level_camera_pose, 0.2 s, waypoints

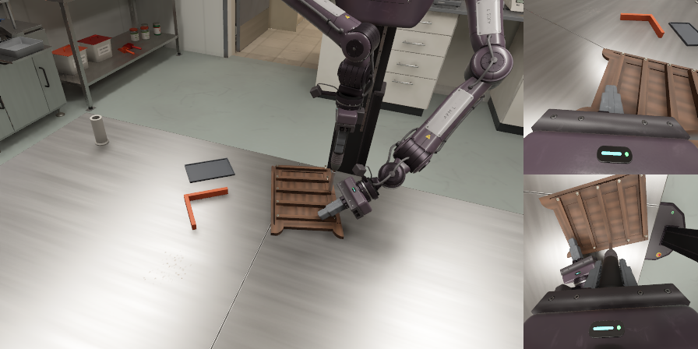R 238 541 866, -2 100 1, 17 -1 99, 31. L 200 696 748, -81 56 -15, -18 0 98, 0. Base. Camera 1490, 3 60 80, 100 -4 0
R559635466498600501517499599031 L550674437419556485482500598000 B500500500

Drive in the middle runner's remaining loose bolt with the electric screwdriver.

R559636466499600501517499599000 L551677438421559486482500598000
